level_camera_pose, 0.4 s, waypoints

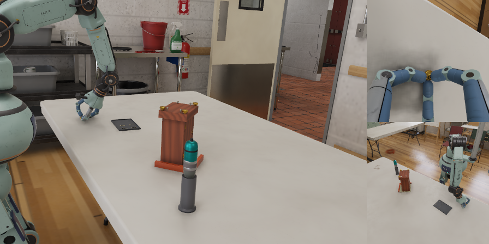R -438 488 1562, -53 83 14, -18 -28 94, 8, tips 0 -12 133, 12 7 134, -9 6 132. Base. Camera 494, 2 29 96, 100 -6 0
R391622641447583514482472594008t500500500i500500500m500500500 B500500500

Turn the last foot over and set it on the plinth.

R393622640437575517486467593004i494495497
